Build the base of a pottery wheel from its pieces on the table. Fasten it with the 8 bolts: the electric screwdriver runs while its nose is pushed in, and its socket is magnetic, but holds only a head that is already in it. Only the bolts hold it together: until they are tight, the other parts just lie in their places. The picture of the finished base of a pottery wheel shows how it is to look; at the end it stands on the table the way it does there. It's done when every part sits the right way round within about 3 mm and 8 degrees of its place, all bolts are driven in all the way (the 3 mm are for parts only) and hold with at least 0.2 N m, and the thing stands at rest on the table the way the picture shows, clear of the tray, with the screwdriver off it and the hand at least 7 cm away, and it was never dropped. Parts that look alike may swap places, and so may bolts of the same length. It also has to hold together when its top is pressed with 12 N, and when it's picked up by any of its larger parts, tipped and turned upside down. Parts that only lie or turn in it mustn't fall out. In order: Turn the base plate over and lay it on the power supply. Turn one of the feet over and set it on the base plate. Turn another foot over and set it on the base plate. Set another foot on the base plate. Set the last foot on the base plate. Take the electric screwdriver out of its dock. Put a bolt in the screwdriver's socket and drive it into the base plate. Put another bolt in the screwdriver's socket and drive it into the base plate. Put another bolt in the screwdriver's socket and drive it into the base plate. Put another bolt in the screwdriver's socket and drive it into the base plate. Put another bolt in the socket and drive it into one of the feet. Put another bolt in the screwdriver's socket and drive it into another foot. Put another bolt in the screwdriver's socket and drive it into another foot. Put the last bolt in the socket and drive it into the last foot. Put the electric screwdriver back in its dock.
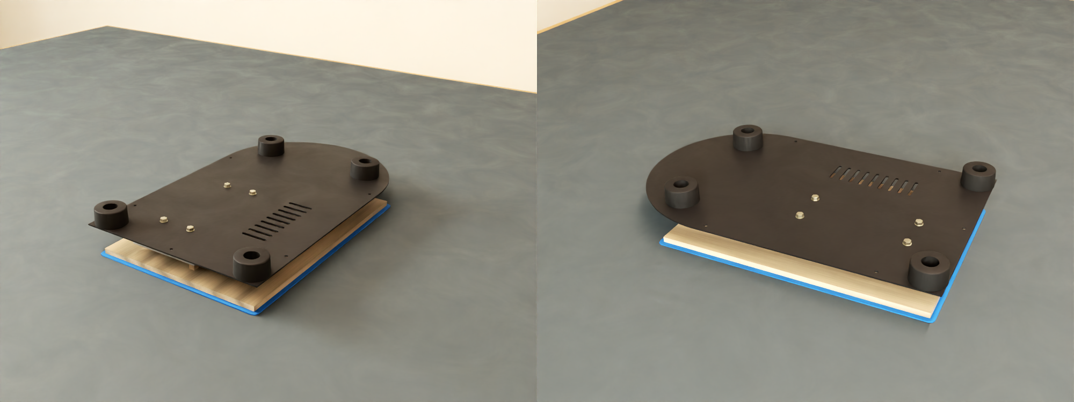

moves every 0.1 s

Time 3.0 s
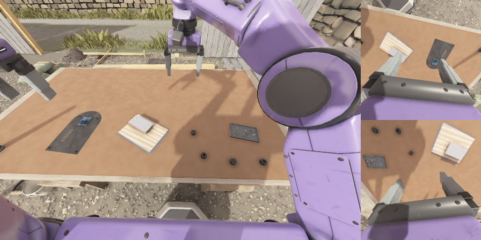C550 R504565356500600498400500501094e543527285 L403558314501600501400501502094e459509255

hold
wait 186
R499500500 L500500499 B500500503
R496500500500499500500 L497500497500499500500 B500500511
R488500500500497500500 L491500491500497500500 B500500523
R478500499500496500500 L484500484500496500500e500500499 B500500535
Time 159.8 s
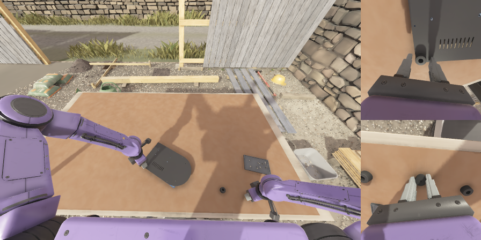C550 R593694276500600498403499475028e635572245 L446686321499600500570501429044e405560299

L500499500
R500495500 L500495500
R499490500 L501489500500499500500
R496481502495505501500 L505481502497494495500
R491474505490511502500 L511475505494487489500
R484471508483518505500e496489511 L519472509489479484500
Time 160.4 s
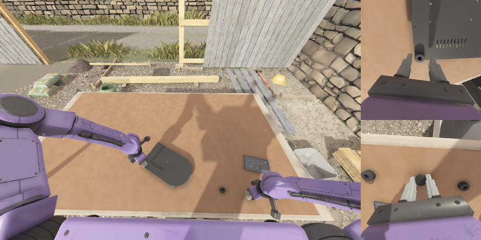C550 R592689277499600493402498479028e634567249 L447681321503600498574496433044e401557296

R478472512478522507500 L526472513486474480500
R472474516476524511500 L532474515483471479500
R469475519476525514500 L537475517480470479500
R467477522477525516500 L543476520478470480500
R466479525479524518500 L547478521476471481500
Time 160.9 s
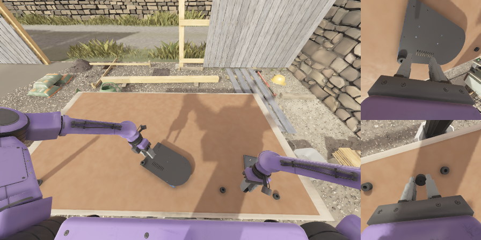C550 R582677283479592466403483515028e633568255 L459670327535592482588461472044e394563292

R464481528481523520500 L551480523474472482500
R463482530482523521500 L553481524472472483500
R464484531484523522500 L556483523469473484500
R464485532485523522500 L557485523468474485500
R465485533486523522500 L558487521466476486500
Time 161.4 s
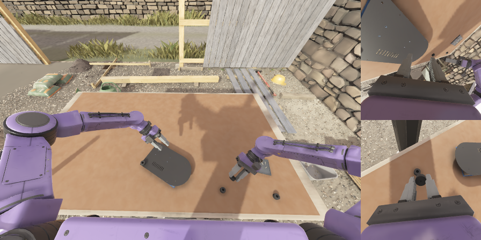C550 R566670294443570457421467551028e628570267 L481664335564570468577441526044e402575299

R465485534486522522500 L558487520465478487500
R466486534487522523500 L558488517463480488500
R467487535488523523500 L558490515461481489500
R468488535488524522500 L556492512460483489500
R469488534489524522500 L554494508459485490500
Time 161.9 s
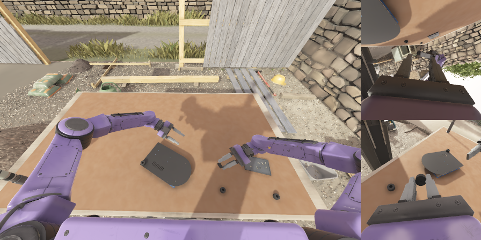C550 R551663309413539469454459579028e624579274 L504659341584538461553458574044e418589306

R470489534489524521500 L550496503463488491500
R472491534489524521500 L546498498469491493500
R473492535489525521500 L537500495480495495500
R474493536490525520500 L527502493
R474494536490526519500 L515502495
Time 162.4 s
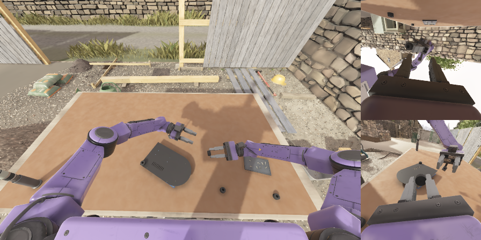C550 R539659323400508497495465594028e621590277 L522658340591514461541486590044e432601306

R475495535490526518500
R477496532490525517500 L502501498
R480498529491523515500
R485499522493518511500
R491501515495513508500 L500500500
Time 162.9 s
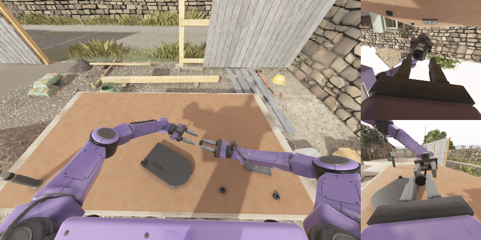C550 R530657337406486530532481593028e618600278 L524658340591513461540487591044e433602306

R496501508497508504500
hold
hold
R500500500
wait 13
L501501499
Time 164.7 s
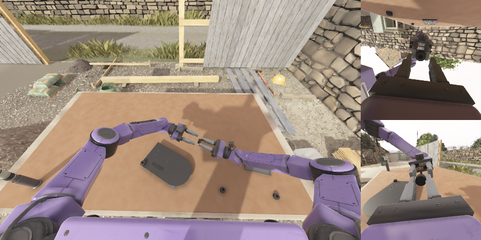C550 R529657339408484537539484591028e617602277 L524658340591513461540487591044e433602306

L504503498
L507504496
L509503496
L509502496
L508501496
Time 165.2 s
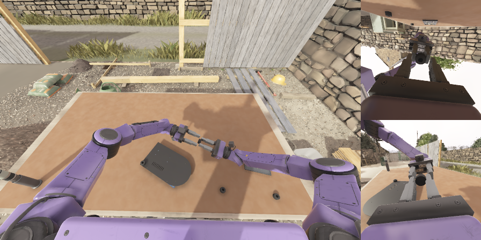C550 R529657339408484537539484591028e617602277 L527660338591513461540487591044e434603306

hold
L503500498
hold
hold
L500500500500500500494
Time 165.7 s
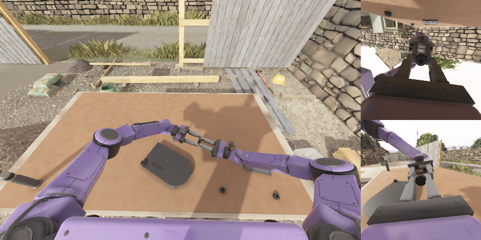C550 R529657339408484537539484591028e617602277 L528660338591513461540487591044e435603306

hold
hold
hold
L500499500500500500480
hold
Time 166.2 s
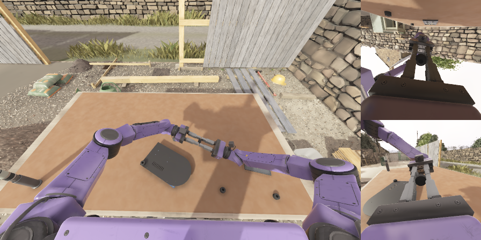C550 R529657339408484537539484591028e617602277 L528660338591513461540487590027e435603306

hold
hold
L500500500
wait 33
R499500500500500500516
hold
hold
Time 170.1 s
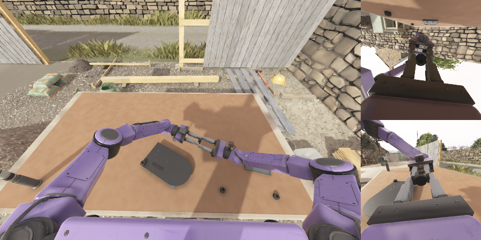C550 R528657339408484537539484591044e617602277 L528660338591513461540487591027e435603306

hold
R502500499 L498500500
R506500497 L494499502
R512501493502499500500 L486499504502501501500
R519501485507494498500 L473499505507505504500
R526502476514489496500 L460501505513510507500
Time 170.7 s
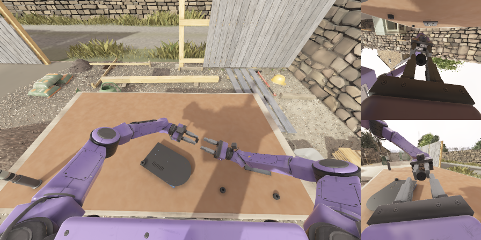C550 R533657336407483533536480591044e618601276 L522660339590517459543484589027e433602306

R529502469521483492500 L448504505519516510500
R529502465526478490500 L442506505524521512500
R528503465527476487500 L441508505527524513500
R526504467527475484500 L444508505528525512500
R524506471525476482500 L448509505528526511500
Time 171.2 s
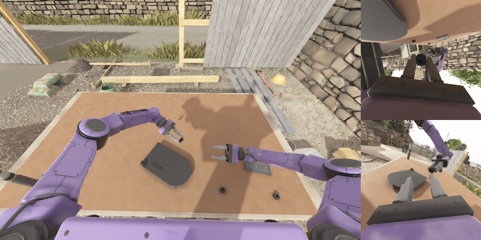C550 R544658322400494500503445584044e621596274 L499662342571547447570466563027e427592308

R522507475523476480500 L452510505528527510500
R520508479521477478500e507478497 L455511505528528510500
R518509481520479476500 L457511506529529510500
R516510483519480475500 L461512506529530509500
R515511484518480475500 L465513507528530508500
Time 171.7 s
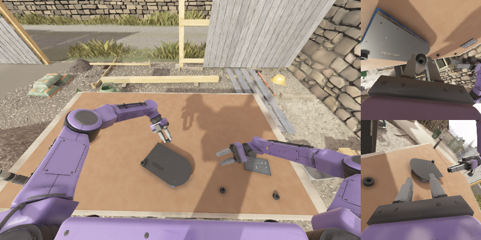C550 R551662314407526475464430562044e625587273 L482667346544574449590460520027e424581309

R514511485517481475500 L468514507528530508500
R513511485516482474500 L470514508528531508500
R511512485516482474500 L472515507528531508500
R510512485516482474500 L475515507528531508500
R508513485516482474500 L478516507527531508500
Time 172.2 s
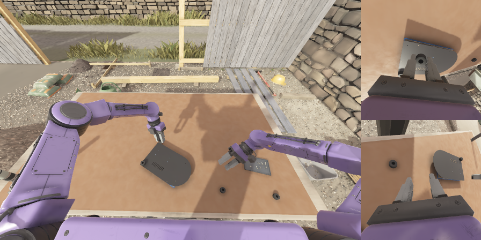C550 R557668307435567463424441528044e626577271 L470673350513595473588476460027e421572308

R508513484516481474500 L480517508526531508500e493484497
R507513483517480475500e495480505 L483519508524528508500
R507513482518480476500 L487521506520523506500
R505513479519479477500 L493521503513514504500
R503512477520477478500e488479514 L498517501
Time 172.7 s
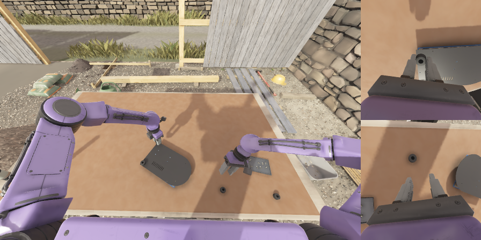C550 R560673299473592471405469492044e624567274 L465679353499600499571500429027e419568307

R501514472521474480500 L500511500
R499516470522473483500e485489519
R497519470521474487500
R495521474519477491500
R495521483513485496500
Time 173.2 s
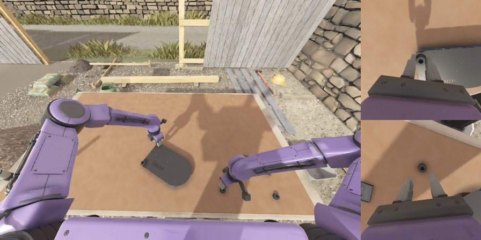C550 R560682287500600494411497454044e618565281 L465682353499600500570501429027e421570308

R497518492
R499512498502497500500
hold
hold
hold
L500500500
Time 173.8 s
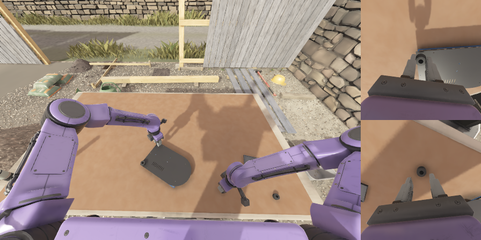C550 R559686286501600497414499450044e617569284 L465682353499600500570501429027e421570308

hold
hold
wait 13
R500503498 L500502499
R501507496 L500505499
R501514494 L500508499
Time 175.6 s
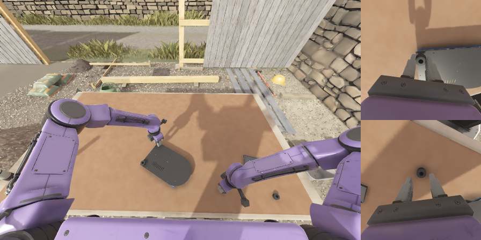C550 R560688285501600497414499450044e617570284 L465683353499600500570501429027e421570308

R502519494 L500510500
R501520495 L500509500
R501517496 L500507500
R500511498
R500506499
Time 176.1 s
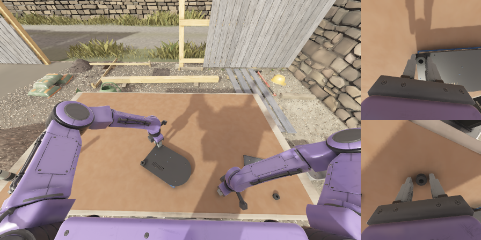C550 R560694284501600497414499450044e615575286 L465686353499600500570501429027e422573308

hold
hold
hold
R500500500500500500494
hold
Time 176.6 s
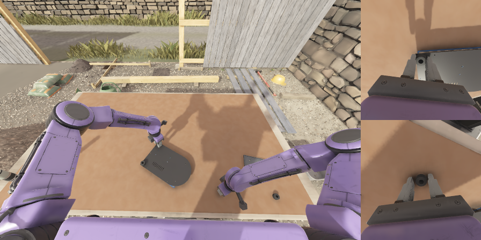C550 R560695284501600497414499450038e615576286 L465686353499600500570501429027e422573308

hold
hold
R500499500500500500480
hold
hold
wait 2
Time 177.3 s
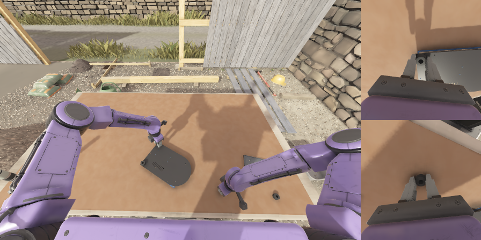C550 R560695284501600497414499450027e615576286 L465686353499600500570501429027e422573308

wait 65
L500500500500500500517
hold
hold
hold
R500499500 L500499500
R500494500 L500495500
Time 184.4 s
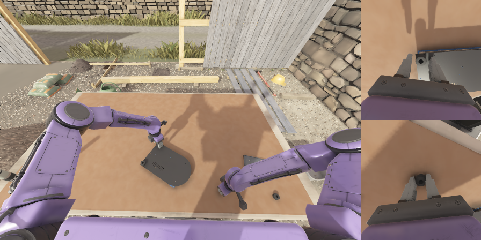C550 R560694284501600497414499450027e615576286 L465686353499600500570501429044e422573308

R498487502500501499500 L500489500
R492477508499503498500e497484502 L502479499500501500500
R484469516497505497500 L506471499
R475467525496508496500 L512468500
R466469531495510496500 L515470500
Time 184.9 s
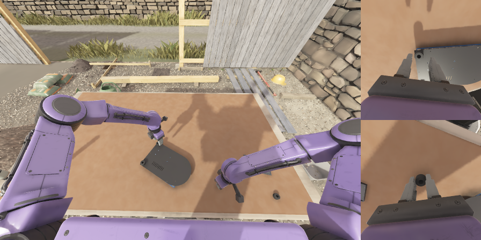C550 R555683289504600494410501455027e612568288 L467675353499600500570501428044e420566307

R459473534495511496500 L514477500
R453477534496512497500e457487528 L510484500
R449481532498512498500
R446486531499512499500 L502496499500499500500
R445491530501513499500e455503521
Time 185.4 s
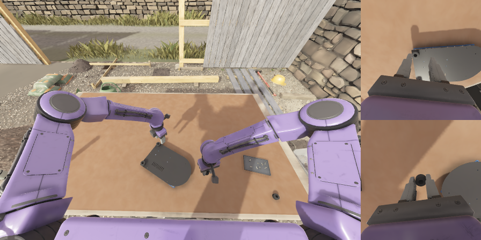C550 R535676303507599489404504471027e594563300 L471671353499600500570501428044e422563307

R444496530502514500500
R444501531504515502500
R446508530506516503500
R454516527507517505500e464517509
R465522522507515505500 L500500500
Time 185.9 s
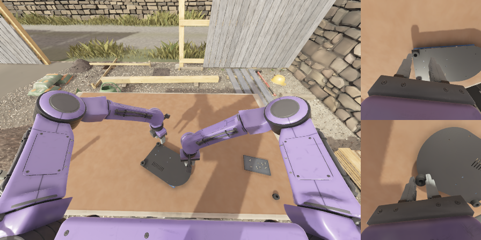C550 R513678315503600494400503494027e575566306 L471671353499600500570501429044e422562307

R479522514506510504500
R491518507
R498512502
hold
R501502500
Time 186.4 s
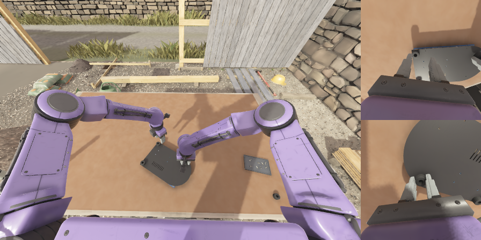C550 R509683318500600498400500500027e570571307 L471670353499600500570501429044e422562307

hold
hold
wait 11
R500503500
R501505500
R501507500
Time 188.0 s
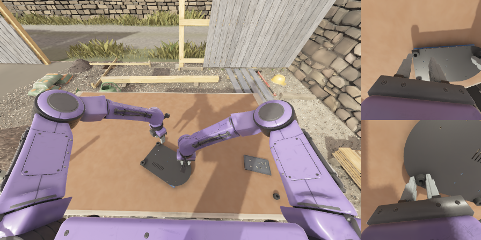C550 R509684318500600498400500500027e570571307 L471670353499600500570501429044e422562307

R501506500
R500505500
hold
R499502500
hold
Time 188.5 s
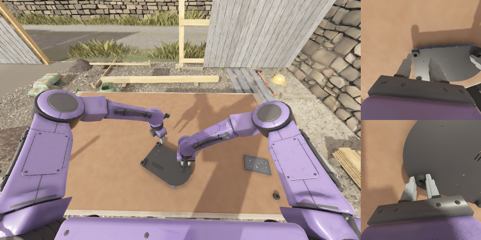C550 R509686318500600498400500500027e569572307 L471670353499600500570501429044e422562307

hold
R500500500
Re503503500
hold
hold
hold
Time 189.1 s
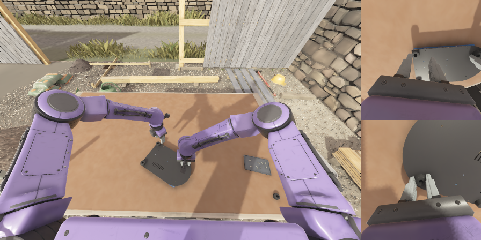C550 R509686318500600498400500500027e570573307 L471670353499600500570501429044e422562307

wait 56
R500500500500500500517
hold
hold
hold
R500499500
R500495500
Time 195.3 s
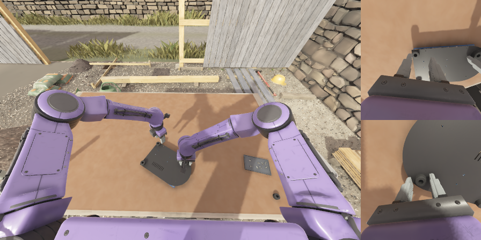C550 R509686318500600498400500500044e570573307 L471670353499600500570501429044e422562307

R501489499499500501500
R508483495496499506500
R517478490492497512500
R528476484488496518500
R537476480486495523500e587510470
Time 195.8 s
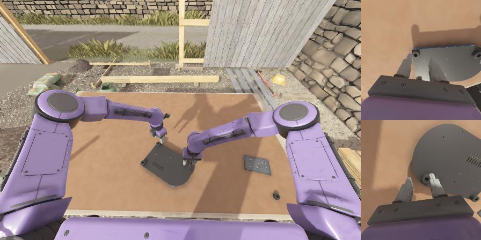C550 R515678314487598488401486497044e583570305 L471670353499600500570501429044e422562307

R544480476487496525500
R548484474490497525500
R551488473494499522500e580518437
R553491473497500519500
R555494474500501516500
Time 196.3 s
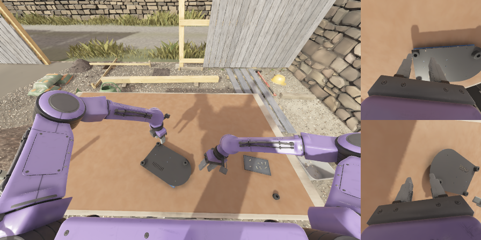C550 R535673304457587478411455497044e618577283 L471671353499600500570501429044e422562307

R556496475502502513500
R558498476504502510500
R560499477506502507500
R561501478507501504500
R561502478508500501500
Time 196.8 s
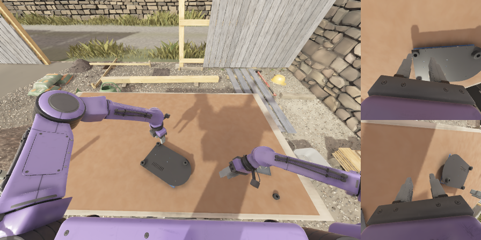C550 R559672295446583486417445496044e634580250 L471671353499600500570501429044e422562307

R562504479509499498500
R563505480510498495500e499505429
R564507480510496492500
R565508481510494490500
R565510482510491487500
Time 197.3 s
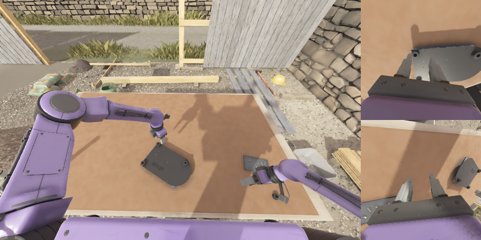C550 R586675287453588497413453484044e634583221 L471672353499600500570501429044e422563307

R565509483510488484500
R566509483509483481500
R567507484508479479500
R567508486506473477500
R566509489505469475500
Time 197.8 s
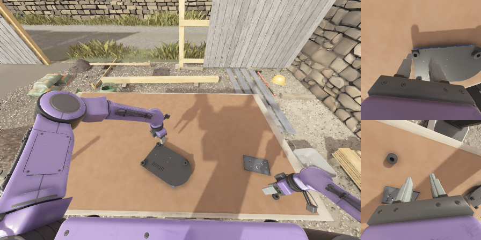C550 R613678281478598499413480454044e630583208 L471672353499600500570501429044e422563307

R560513491503469476500
R550516493501472479500
R534519496500481486500
R518518498500489492500
R508513499
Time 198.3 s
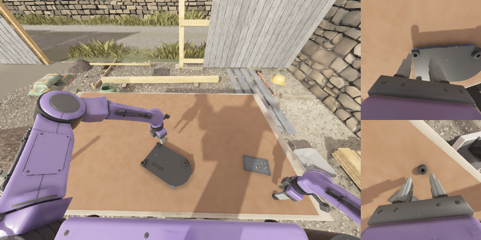C550 R629685279501600498429499430044e631583209 L471672353499600500570501429044e422563307

hold
hold
hold
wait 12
R500501500
R499506497
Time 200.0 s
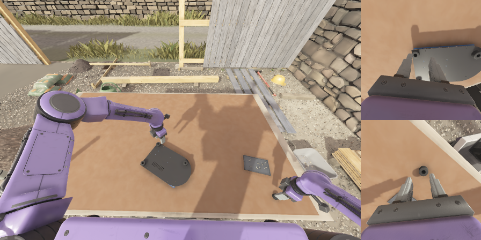C550 R629686279502600498429500429044e631583210 L471672353499600500570501429044e422563307

R499512495
R499519492
R500523492
R500522494
R500517496
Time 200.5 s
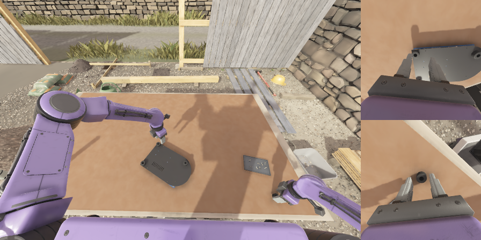C550 R629693277502600498429500429044e632583213 L471672353499600500570501429044e422563307

R499510498
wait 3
R500500500500500500494
hold
hold
R500500500500500500504
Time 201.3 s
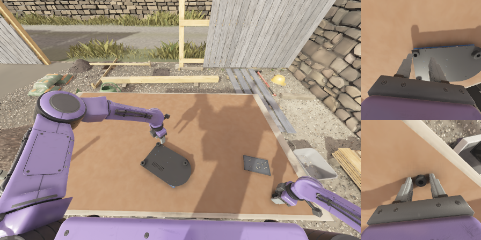C550 R629696276502600498429500429044e633584214 L471672353499600500570501429044e422563307

hold
hold
R500500500500500500480
hold
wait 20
R499498500
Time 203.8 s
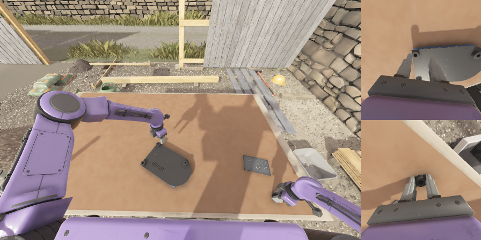C550 R629696276502600498429500429027e633584214 L471672353499600500570501429044e422563307

R499493500
R497487503500499500500
R491482511501496501500
R482480521502493502500
R471481534503489502500
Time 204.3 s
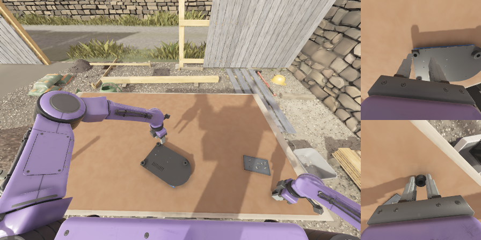C550 R627691279501600499432500427027e632583213 L471672353499600500570501429044e422563307

R462483542504486503500
R456485545504484503500
R451486543504484503500
R448487540504484503500
R445487537504484503500
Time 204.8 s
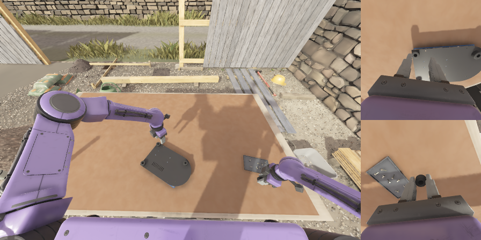C550 R609684296497600504449502414027e635583227 L471672353499600500570501429044e422563307

R444488533503485503500
R443488528503485503500
R441490524502485502500
R440491521502485502500
R438492517502485502500e489496553
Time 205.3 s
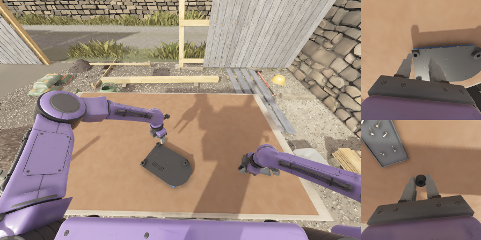C550 R585680309492600507469504405027e634580249 L471672353499600500570501429044e422563307

R437492514501486502500
R437492510501486502500
R437492508501486501500e477497552
R436494505501486501500
R436495502500486500500e468500551
